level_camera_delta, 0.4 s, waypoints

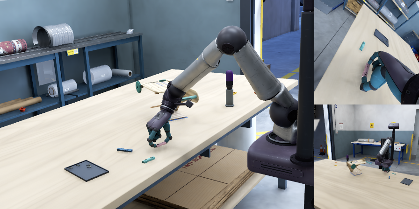R -25 606 1474, 0 100 0, -77 0 -64, 29, tips 16 17 109, 16 77 110, 7 45 62, -10 42 56, -22 42 51. Base. Camera 622, -2 28 96, 100 6 0

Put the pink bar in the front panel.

R501493505500500500497t499502501i500497499m500500500r500500500l501499501 B500500500
